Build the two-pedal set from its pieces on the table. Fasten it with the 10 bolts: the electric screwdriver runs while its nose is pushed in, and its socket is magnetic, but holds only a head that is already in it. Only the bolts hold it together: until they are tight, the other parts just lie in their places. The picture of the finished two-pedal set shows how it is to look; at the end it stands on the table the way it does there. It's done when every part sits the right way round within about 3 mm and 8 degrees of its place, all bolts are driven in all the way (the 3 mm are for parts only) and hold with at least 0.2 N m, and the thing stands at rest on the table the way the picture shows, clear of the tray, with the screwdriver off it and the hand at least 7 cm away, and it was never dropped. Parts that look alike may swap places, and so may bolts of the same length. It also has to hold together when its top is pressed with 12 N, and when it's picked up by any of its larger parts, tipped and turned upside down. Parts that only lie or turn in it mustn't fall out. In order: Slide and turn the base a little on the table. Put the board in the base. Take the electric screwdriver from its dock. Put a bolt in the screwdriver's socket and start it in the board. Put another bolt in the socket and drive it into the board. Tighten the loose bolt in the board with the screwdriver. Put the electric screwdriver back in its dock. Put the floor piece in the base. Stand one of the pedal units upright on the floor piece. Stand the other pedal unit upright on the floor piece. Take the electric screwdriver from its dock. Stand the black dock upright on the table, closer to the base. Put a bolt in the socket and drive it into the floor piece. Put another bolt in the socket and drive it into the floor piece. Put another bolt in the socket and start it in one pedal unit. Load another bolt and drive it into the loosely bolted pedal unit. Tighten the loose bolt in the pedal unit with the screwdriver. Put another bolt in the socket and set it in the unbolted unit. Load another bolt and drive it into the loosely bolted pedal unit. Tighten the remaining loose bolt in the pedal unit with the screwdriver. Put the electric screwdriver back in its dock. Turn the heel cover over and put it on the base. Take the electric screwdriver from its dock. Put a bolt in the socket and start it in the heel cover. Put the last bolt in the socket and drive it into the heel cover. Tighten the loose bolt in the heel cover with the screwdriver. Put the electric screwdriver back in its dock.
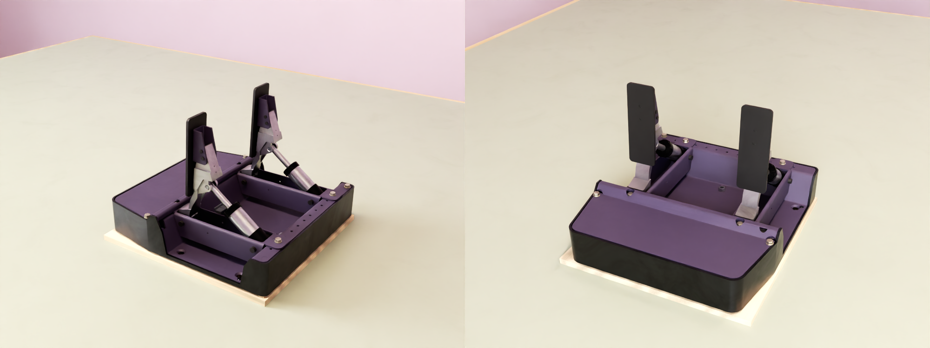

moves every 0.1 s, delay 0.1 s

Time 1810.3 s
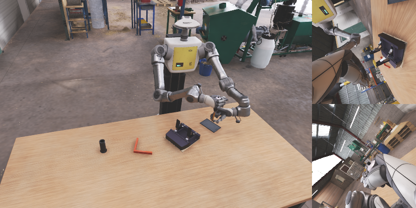C536 R621684526598496519518497402000t522561616i521538577m506537577r490533571e516729601 L606727522425523438564502423000t519456622i520444623m507452568r489454561e651705619

Ri501512485 L499497506500490500500t498495498
L500497505t498495498
Lt498495498
Lt498495498
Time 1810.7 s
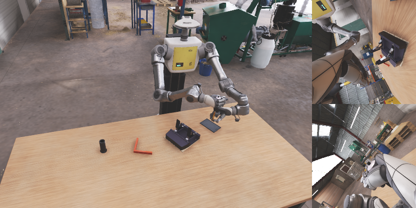C536 R621683526598496519518496402000t522561616i521538577m506537577r490533571e516729601 L606725523430524433570503428000t519456622i520444623m507452568r489454561e653713624

Lt498495498
Lt498495498
Lt498495498
Rr500510486 L500499503t498495498
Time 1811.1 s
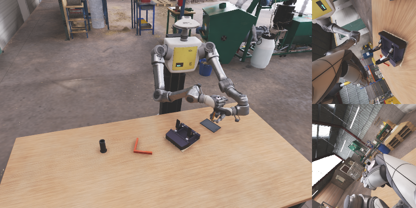C536 R621683526598496518518497402000t522561616i521538577m506537577r490533571e516729602 L606726522430523433570503428000t519456622i520444623m507452568r489454561e653713624

L499502502t498496498m500500501
L499504501t498496498
L499505501t498496498
L499504501t498496498m500500501r500500501
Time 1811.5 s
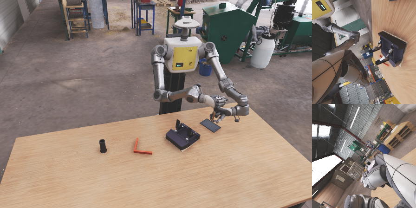C536 R621683526598496518518497402000t522561616i521538577m506537577r490533571e516729602 L606727522430523433570503429000t519456622i520444623m507452569r489454561e653713624

L500505502t498496498
L500504502t498496498
Ri502512484 L499502502t498496498
L499500502t498496498m500500501
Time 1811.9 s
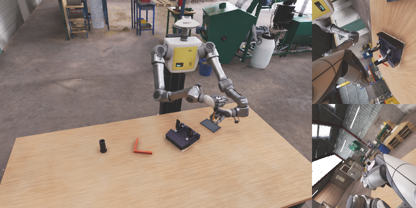C536 R621683526598496519518496402000t522561616i521538577m506537577r490533571e516729601 L606730522430523433570503428000t519456622i520444623m507452569r489454562e652713623

Rm501508484 Lt498496498i501503498
Lt498496498
Lt498496498
Lt498496498
